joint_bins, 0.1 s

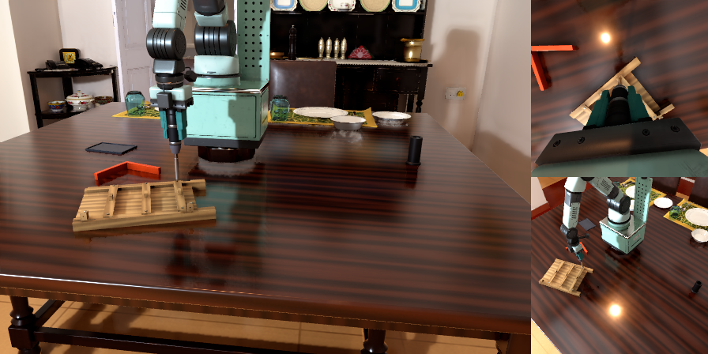R joints 1 33 -4 126 6 26 -1, 360 -57 157, -9 1 -100, 15 99 0, 31. Camera 1436 313 429, -94 -12 -33, -13 99 1

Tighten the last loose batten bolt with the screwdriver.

128 128 128 128 128 128 128 0
